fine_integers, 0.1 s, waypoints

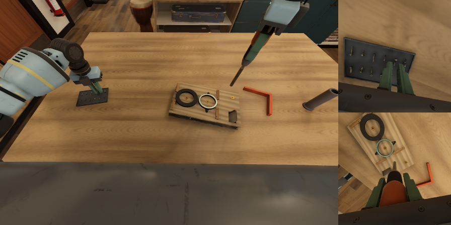R 532 -241 281, 1 0 -100, 86 -51 0, 37. L 598 366 30, -1 0 -100, 20 -98 0, 11. Base. Camera 197 1 488, 51 1 -86, 1 -100 0
53216,-24050,28074,-27241,-15620,-116,3688,59846,36553,2955,31224,3195,-115,1141,0,0,0

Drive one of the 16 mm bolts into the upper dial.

53234,-24047,28118,-27277,-15622,-7,0,59803,36581,2898,31180,3371,-51,1141,1,-38,0
